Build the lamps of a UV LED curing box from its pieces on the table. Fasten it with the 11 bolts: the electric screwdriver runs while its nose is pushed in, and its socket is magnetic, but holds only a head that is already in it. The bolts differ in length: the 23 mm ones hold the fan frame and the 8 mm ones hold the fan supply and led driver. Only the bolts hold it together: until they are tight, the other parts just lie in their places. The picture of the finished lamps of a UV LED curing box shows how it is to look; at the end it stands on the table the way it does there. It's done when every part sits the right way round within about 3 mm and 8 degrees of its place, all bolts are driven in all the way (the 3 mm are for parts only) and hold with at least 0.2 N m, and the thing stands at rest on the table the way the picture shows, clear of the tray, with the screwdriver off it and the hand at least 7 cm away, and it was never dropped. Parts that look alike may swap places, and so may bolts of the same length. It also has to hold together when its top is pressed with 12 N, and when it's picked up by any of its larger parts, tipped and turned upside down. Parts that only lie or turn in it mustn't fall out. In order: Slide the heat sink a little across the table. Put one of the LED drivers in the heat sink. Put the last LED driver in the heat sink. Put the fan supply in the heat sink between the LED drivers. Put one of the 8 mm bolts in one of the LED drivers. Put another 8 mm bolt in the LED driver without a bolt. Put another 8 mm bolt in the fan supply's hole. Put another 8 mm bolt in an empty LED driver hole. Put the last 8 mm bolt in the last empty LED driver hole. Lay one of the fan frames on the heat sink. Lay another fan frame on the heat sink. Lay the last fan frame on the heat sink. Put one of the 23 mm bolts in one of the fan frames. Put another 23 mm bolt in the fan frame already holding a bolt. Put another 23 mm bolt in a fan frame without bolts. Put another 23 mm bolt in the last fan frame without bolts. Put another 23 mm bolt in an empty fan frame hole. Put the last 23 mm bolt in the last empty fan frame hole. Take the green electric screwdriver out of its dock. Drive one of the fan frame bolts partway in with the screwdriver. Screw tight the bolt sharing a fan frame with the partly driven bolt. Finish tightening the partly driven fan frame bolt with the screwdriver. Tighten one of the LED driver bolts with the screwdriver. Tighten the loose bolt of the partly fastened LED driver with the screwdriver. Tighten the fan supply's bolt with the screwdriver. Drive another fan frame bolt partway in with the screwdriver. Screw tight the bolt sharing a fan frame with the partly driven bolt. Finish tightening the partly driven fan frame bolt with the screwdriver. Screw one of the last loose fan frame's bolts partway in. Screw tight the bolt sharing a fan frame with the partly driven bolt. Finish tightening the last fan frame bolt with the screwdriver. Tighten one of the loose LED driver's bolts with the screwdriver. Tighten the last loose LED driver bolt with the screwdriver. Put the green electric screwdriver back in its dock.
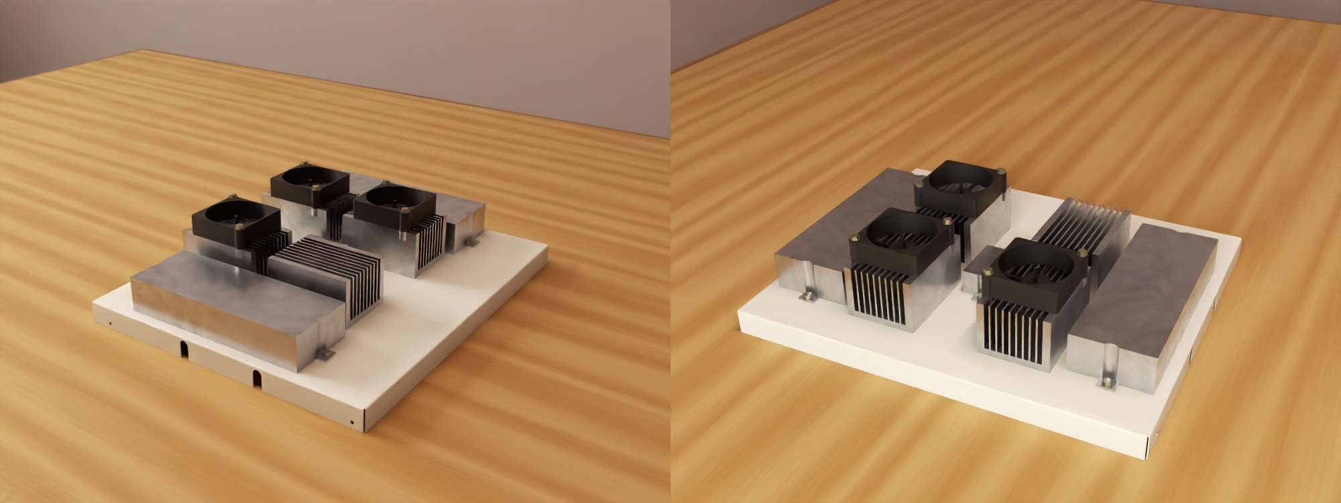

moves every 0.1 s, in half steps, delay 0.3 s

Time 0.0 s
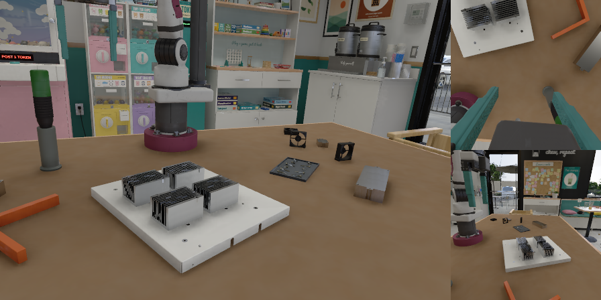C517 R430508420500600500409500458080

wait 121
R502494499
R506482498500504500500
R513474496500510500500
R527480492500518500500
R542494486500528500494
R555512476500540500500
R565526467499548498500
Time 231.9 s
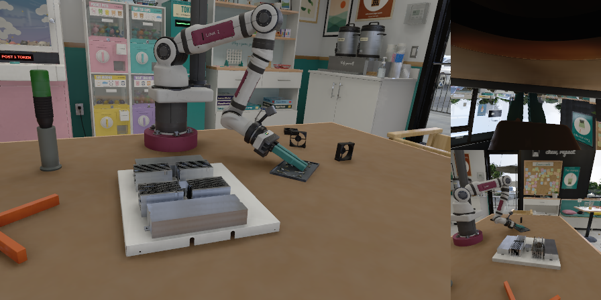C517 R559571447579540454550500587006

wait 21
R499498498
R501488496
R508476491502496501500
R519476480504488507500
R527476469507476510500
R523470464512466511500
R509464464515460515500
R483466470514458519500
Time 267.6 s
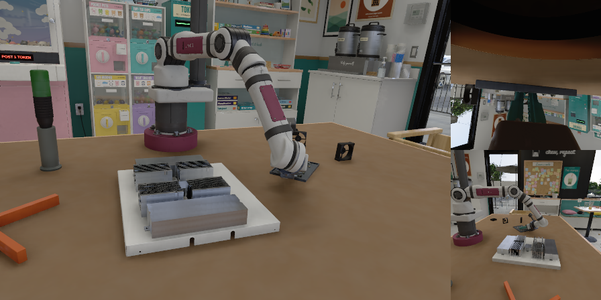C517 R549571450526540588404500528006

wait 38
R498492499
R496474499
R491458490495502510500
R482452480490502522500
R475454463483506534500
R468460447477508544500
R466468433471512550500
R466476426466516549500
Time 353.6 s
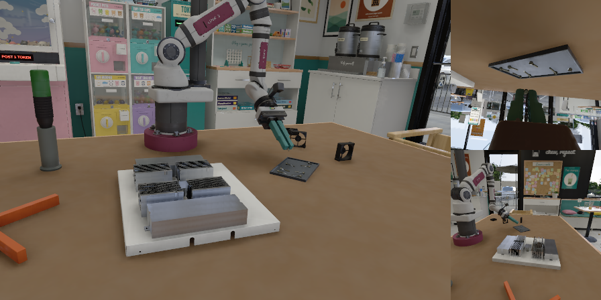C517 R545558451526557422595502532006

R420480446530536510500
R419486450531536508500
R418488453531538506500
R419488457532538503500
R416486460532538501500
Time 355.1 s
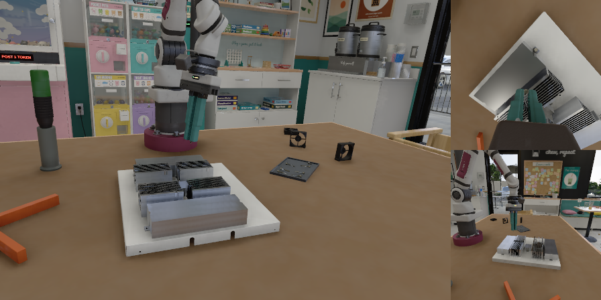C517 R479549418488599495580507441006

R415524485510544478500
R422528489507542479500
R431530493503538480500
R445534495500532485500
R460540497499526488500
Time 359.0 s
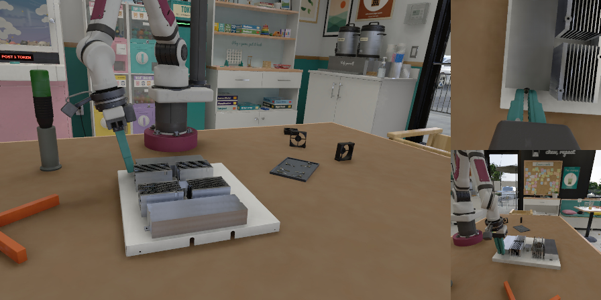C517 R450567414522597504534496406006

hold
hold
R500502500
hold
R500504500
hold
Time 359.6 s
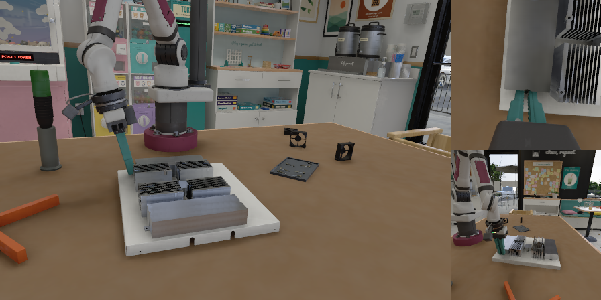C517 R450568414523597504534496406006

hold
R500502500
hold
hold
hold
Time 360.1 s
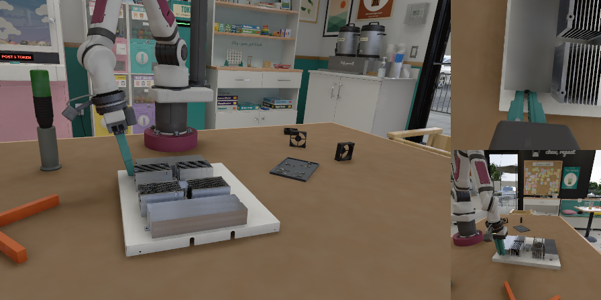C517 R450569414522597504534496406006

hold
hold
hold
hold
hold
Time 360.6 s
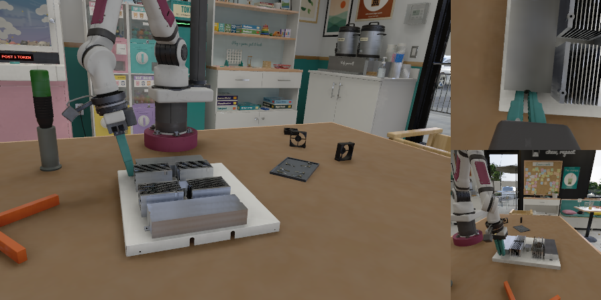C517 R450569414523597504534496406006

hold
hold
hold
hold
hold
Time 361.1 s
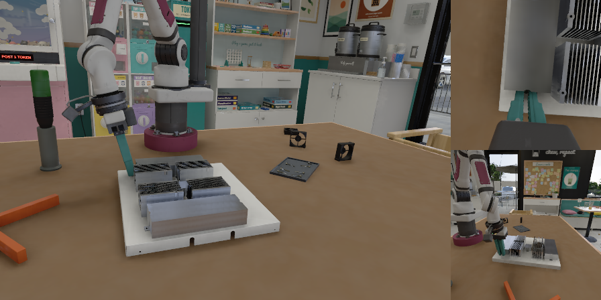C517 R450569414523597504534496406006

hold
hold
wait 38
R500500500500500500514
R500500500500500500506
hold
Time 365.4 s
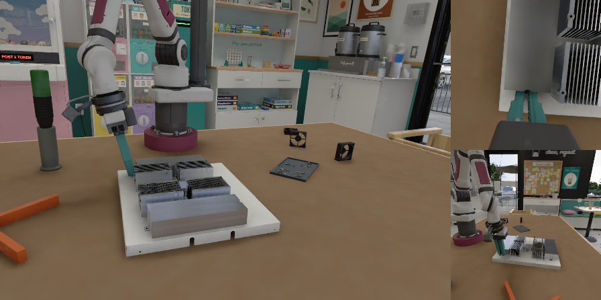C517 R450569414523597504534496406006

R495490497
R486474494
R484454488502502499500
R487440483504504501500
R502434477509508502500
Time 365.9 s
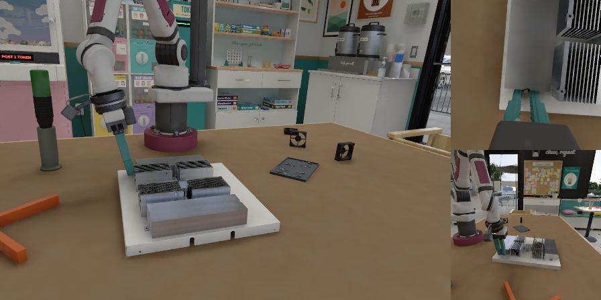C517 R449567413523597504534496406012

R524438476513510502500
R554444476518514503500
R578450476520518505500
R594460481523520508500
R603468489524522510500
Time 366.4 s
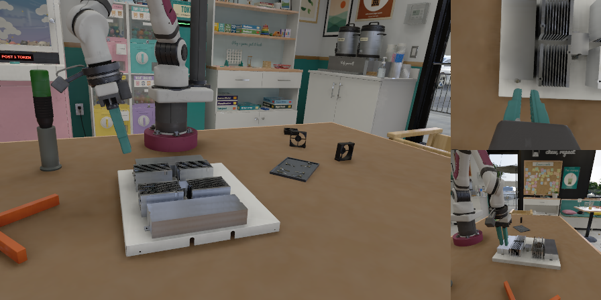C517 R451552409521597509528503404012

R610476498522522512500
R612482505520520513500
R610488514518518513500
R610494521515518516500
R610500527514518519500
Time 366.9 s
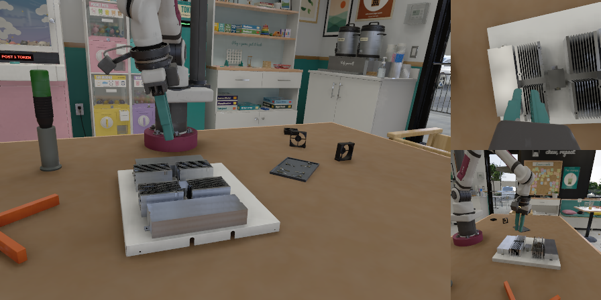C517 R476543406515596524509523403012

R607508532514518519500
R605512539511518518500
R604516543509516518500
R606516549506516521500
R604518551506516521500
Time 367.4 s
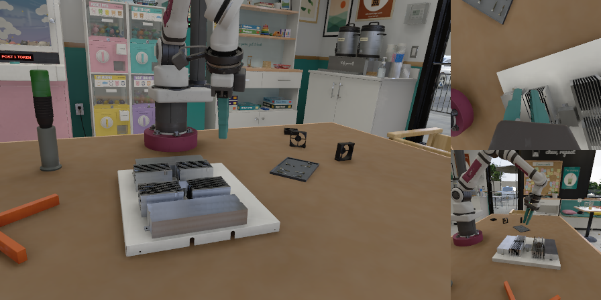C517 R503543412503594535489535407012

R601520556504516522500
R596520560502514522500
R590522568500514523500
R583524572498514521500
R578528576498514521500
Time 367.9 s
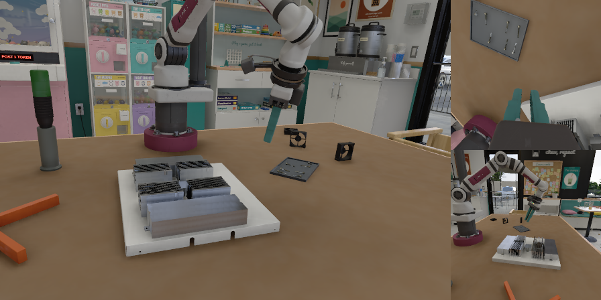C517 R529547425489591540470535411012

R574532577496512522500
R570536576495512520500
R563540576493512521500
R555544568492510517500
R548546559494508514500
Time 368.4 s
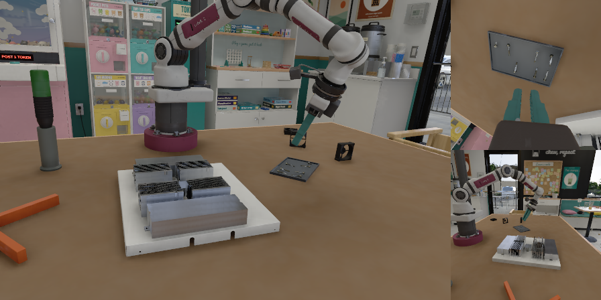C517 R549553444474588539454524415012

R536546546496506509500
R521544531497504505500
R511538518
R507528509500502500500
R503516503
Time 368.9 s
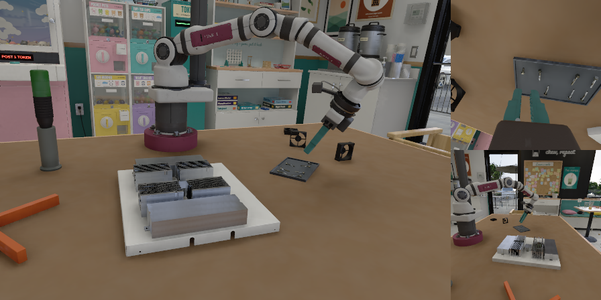C517 R561564458464586537446513417012

hold
hold
hold
hold
hold
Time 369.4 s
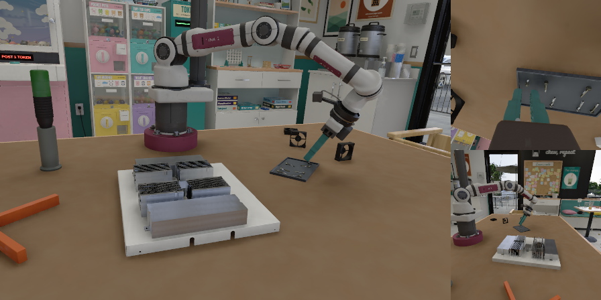C517 R562569460464586537445512418012

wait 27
R500502500
R499506502
R499508502500502500500
R498508501
R500508500
R500508500
R500506500
